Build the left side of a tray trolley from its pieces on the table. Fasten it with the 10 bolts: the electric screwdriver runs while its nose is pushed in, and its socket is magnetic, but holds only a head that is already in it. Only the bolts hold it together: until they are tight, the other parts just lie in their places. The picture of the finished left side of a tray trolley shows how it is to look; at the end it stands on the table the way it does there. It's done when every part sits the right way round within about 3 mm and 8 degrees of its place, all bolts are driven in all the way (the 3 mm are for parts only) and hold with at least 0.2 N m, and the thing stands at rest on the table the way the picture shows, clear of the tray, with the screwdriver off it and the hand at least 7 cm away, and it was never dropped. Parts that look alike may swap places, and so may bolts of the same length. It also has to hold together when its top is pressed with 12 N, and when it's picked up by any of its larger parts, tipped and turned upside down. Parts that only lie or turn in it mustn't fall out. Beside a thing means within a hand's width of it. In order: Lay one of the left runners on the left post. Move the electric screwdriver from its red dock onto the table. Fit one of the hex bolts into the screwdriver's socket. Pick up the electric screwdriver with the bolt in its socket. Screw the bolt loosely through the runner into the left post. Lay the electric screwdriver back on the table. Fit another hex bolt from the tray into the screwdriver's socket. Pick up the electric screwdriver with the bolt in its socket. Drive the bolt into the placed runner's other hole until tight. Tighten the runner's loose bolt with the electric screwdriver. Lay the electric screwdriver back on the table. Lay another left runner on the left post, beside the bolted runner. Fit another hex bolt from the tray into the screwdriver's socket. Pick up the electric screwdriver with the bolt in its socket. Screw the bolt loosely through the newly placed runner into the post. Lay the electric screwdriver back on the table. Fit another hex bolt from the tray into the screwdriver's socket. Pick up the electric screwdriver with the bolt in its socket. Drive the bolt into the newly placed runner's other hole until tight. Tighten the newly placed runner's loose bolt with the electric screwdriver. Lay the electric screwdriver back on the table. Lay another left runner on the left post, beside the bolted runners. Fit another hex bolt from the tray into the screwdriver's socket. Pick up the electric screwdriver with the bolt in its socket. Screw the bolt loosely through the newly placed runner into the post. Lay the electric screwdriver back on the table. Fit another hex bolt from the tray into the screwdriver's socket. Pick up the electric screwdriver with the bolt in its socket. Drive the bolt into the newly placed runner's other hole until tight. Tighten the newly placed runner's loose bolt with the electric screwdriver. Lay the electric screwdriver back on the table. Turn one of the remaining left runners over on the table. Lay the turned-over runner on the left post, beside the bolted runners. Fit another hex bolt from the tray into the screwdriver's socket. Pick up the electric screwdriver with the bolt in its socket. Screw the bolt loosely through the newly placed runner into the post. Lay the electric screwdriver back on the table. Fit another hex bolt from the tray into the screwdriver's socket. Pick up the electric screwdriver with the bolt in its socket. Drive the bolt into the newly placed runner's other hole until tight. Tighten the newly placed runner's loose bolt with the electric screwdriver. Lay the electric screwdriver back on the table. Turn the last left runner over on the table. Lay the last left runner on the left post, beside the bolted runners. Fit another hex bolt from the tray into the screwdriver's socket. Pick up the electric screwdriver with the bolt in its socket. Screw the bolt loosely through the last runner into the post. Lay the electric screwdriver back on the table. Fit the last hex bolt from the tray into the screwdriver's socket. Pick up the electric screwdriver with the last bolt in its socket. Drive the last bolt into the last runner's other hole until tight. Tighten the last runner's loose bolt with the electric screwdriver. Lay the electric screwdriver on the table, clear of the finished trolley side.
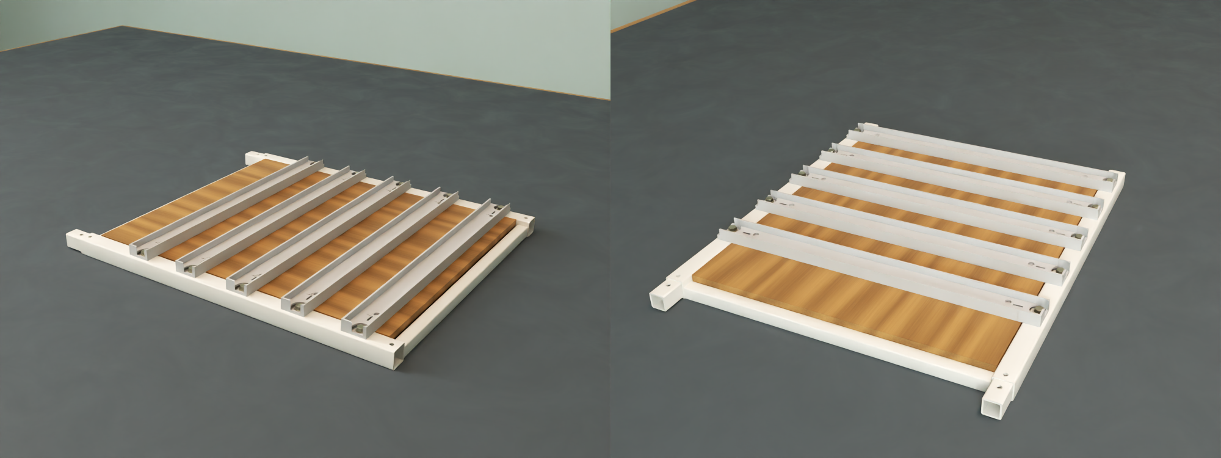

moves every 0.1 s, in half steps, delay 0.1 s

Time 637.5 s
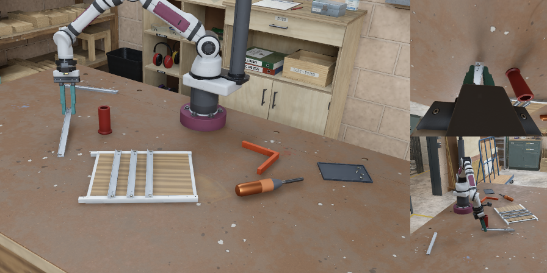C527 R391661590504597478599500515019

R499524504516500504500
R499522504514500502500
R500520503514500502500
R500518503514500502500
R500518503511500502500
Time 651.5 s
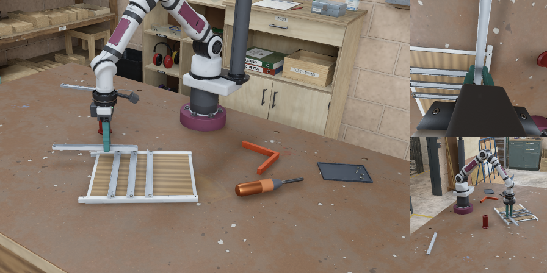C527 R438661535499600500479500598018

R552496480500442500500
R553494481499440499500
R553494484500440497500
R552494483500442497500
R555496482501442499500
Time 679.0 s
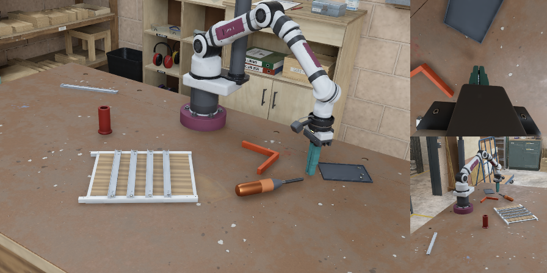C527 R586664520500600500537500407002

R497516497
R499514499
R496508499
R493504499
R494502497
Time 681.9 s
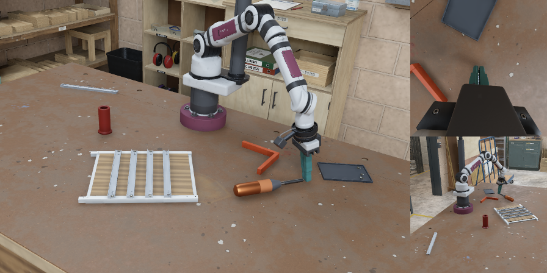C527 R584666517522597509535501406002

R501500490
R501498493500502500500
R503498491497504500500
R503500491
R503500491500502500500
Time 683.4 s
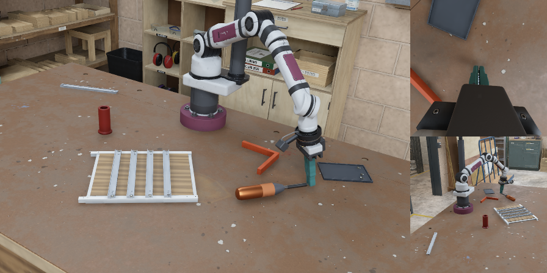C527 R585666512523597507529501404002

hold
hold
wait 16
R499500504499496501500
R496502507499492501500
R496502507500494500500
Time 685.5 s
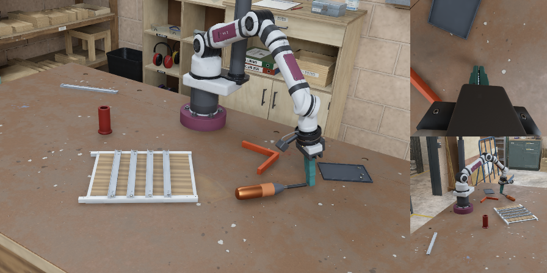C527 R585666512522597507531500405002

R496500507500496500500
R496500507500496500500
R497500509
R497500509501498499500
R496500507500496500500
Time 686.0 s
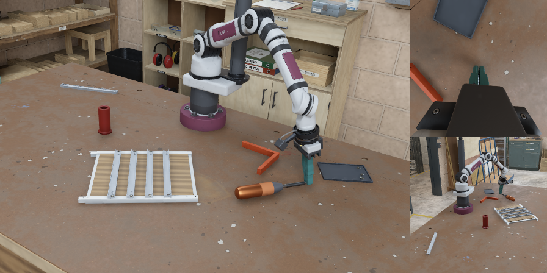C527 R584666514523597508534500406002

R495502509501496501500
R495502509
R495500506500498500500
R496500507500496500500
R496500507
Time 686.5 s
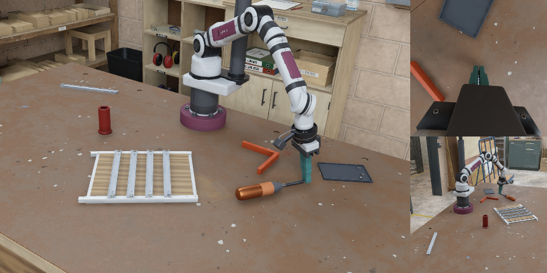C527 R583666516522597509537500407002

R496500507501498501500
R496500507500498500500
R496502507500496500500
R497502509
R496500507
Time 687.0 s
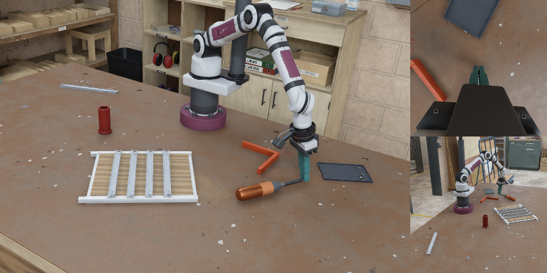C527 R582667518522597510540500408002

R499500504500498500500
R499500501
hold
hold
hold
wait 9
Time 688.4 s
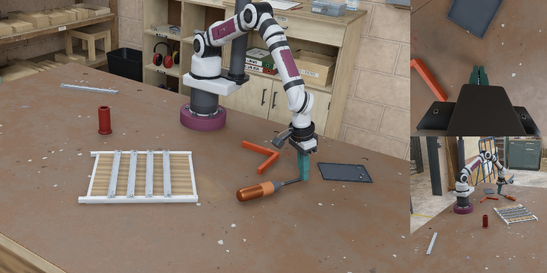C527 R582666519522597510541500409002

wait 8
R499500499500500500514
R499500499500500500509
R499500499
hold
hold
hold
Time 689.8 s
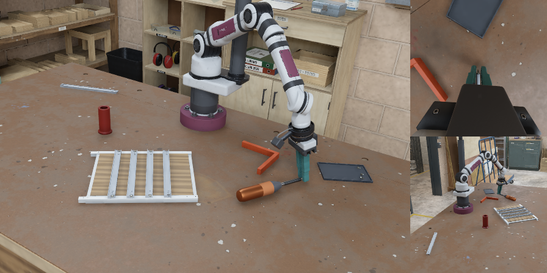C527 R581666519522597510541500409011

hold
hold
hold
hold
hold
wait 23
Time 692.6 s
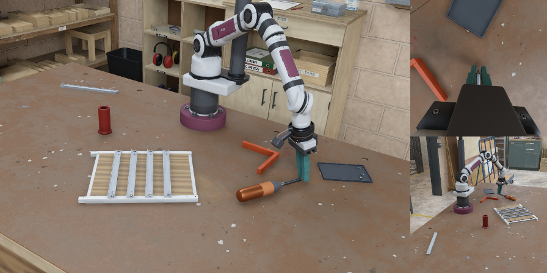C527 R581666519522597510541500409011

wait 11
R507498504
R514492508501502501540
R510474507506514500540
R500454503513528498540
R486450501520542496540
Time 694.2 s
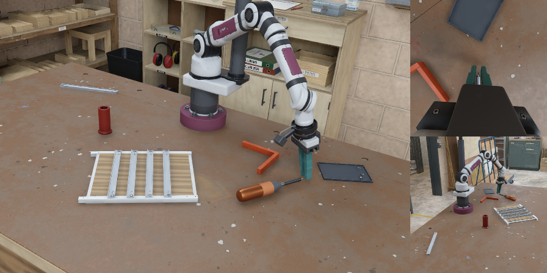C527 R583662520523597511534503406022

R476458499525552496531
R468474503528556496500
R463486507530558498500
R462492511531558499500
R462496514533556500500
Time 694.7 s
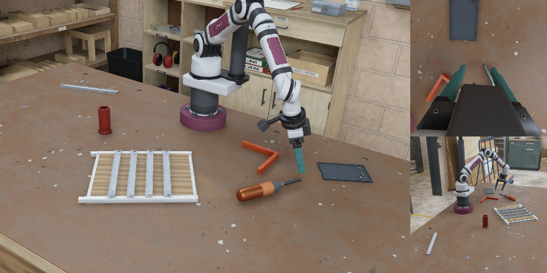C527 R576654521534592520485526404060

R464498515534554502500
R465498517535554503500
R465498514535554503500
R466498510535552503500
R469498507537550504500
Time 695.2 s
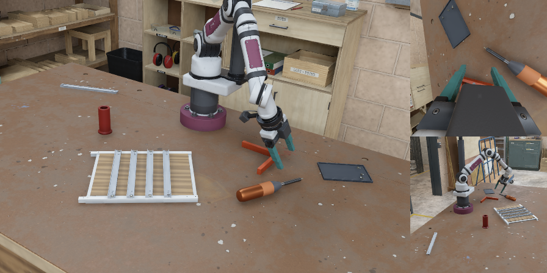C527 R566653524545585527442551436060

R470498502538550506500
R474498492541550506500
R477498484541548506500
R484498477541546506500
R488496469541546506500
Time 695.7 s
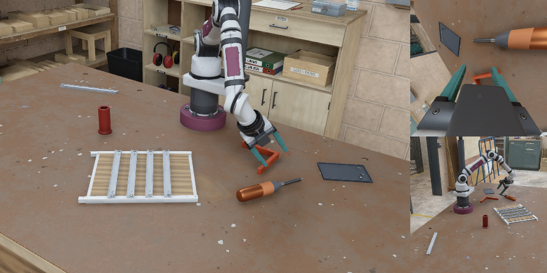C527 R559653522556576534422562491060

R490498466543546507500
R492498465543544507500
R492498462543544507500
R491498459543542507500
R490498458544538505500
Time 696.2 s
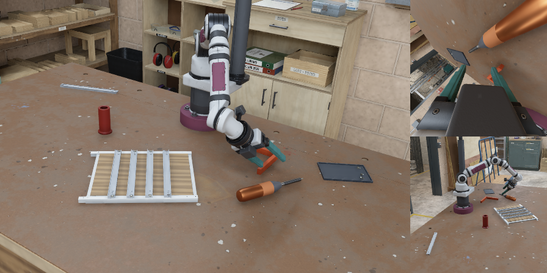C527 R556652513566565537426549546060

R489500459544536505500
R486504462543536507500
R483508465541534506500
R483516474534528504500
R487524482530522503500
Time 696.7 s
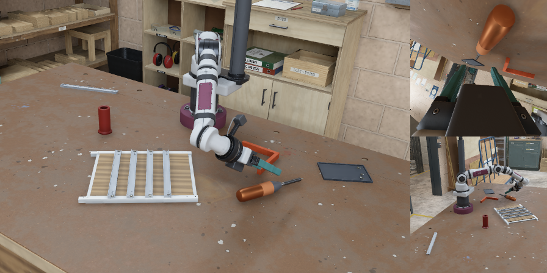C527 R552653503575554539445518581060

R493526490519514504500
R497520497507506501500
R500512500
hold
hold
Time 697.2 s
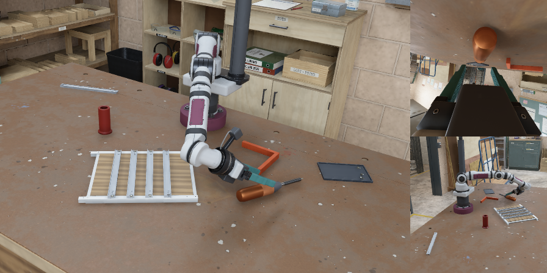C527 R551658501577550539452507587060

hold
hold
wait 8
R500510500
R500522500500502500490
R500532500
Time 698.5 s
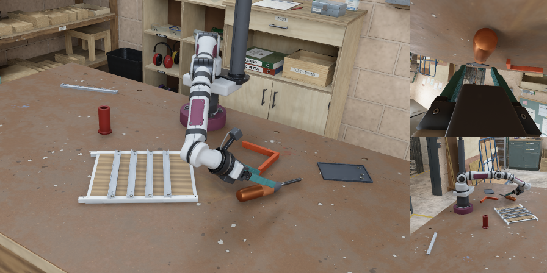C527 R551659501577550539452507587060

R500538500500500500500
R500534500
R500526500
R499516499
R499510499
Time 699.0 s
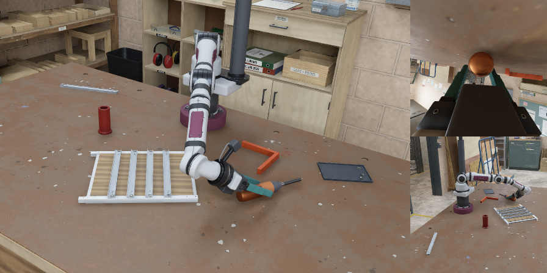C527 R551667501577550539452507587050

hold
R501502499
R501500499500500500460
R500500500500500500460
R500500500500500500460
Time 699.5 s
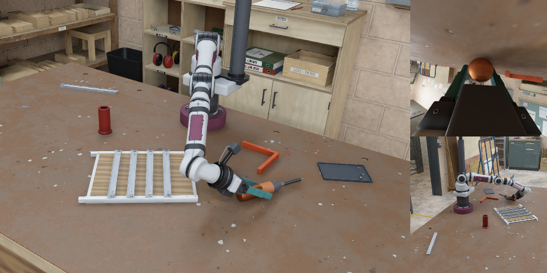C527 R551668501577550539452507587050

hold
R500500500500500500463
hold
hold
hold
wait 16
